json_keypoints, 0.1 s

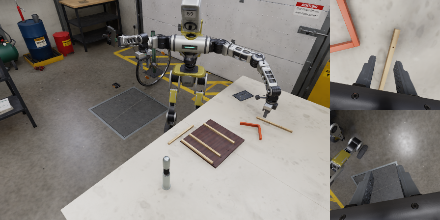R 329 -292 303, -1 0 -100, 76 -65 -1, 44. L 430 579 88, -15 8 -98, -87 46 17, 34. Base. Camera 1630 102 1011, -76 -14 -63, -19 98 0
{"right": {"points": [330.2, -292.0, 423.1, 305.1, -271.5, 303.3, 353.6, -312.7, 303.0]}, "left": {"points": [448.5, 568.9, 205.9, 406.5, 591.1, 92.4, 453.8, 566.2, 83.0]}, "base": [0.0, 0.0, 0.000]}

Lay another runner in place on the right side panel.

{"right": {"points": [330.2, -291.9, 423.1, 305.1, -271.4, 303.3, 353.5, -312.6, 303.0]}, "left": {"points": [426.3, 598.9, 178.7, 396.4, 614.5, 60.4, 444.4, 589.2, 57.4]}}
